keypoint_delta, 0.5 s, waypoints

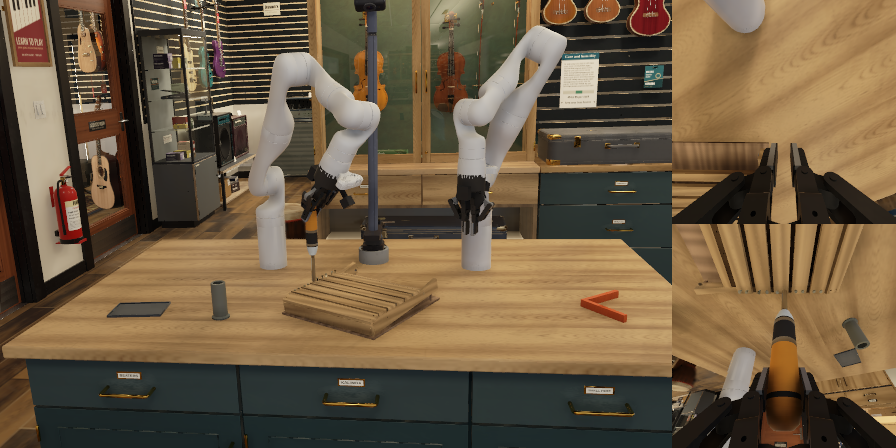R -80 374 1646, -43 84 34, -61 1 -79, 31. L 352 438 1673, -1 100 0, 79 1 -61, 14. Camera 633, -1 24 97, 100 4 0

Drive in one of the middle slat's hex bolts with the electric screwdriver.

R499506500494501492506501508 L500500500
